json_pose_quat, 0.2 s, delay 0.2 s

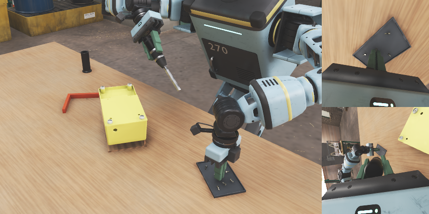R 514 -12 304, 34 74 -58, 18 -66 -73, 33. L 555 299 25, 0 -2 -100, -100 -8 0, 2. Base. Camera 1160 668 656, -61 -61 -51, -71 70 0
{"right": {"position": [0.514, -0.012, 0.304], "rotation": [0.412, -0.890, -0.009, -0.195], "gripper": 0.033}, "left": {"position": [0.555, 0.299, 0.025], "rotation": [0.007, 0.734, -0.679, 0.005], "gripper": 0.002}, "base": [0.000, 0.000, 0.000]}

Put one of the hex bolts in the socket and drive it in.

{"right": {"position": [0.513, 0.043, 0.253], "rotation": [0.413, -0.889, -0.009, -0.195], "gripper": 0.000}, "left": {"position": [0.535, 0.266, 0.082], "rotation": [0.095, 0.716, -0.686, 0.089], "gripper": 0.005}}
